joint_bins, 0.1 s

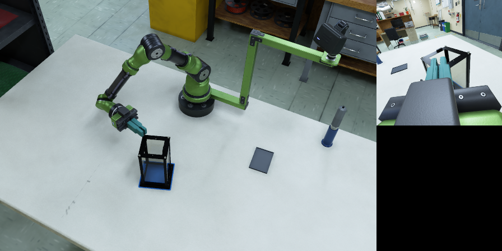R joints 23 39 -15 105 25 140 159, 403 -32 210, 26 97 0, 97 -26 0, 6. Camera 1149 536 1326, -58 -29 -76, -46 89 1

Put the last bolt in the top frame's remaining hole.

128 128 128 128 128 128 128 11
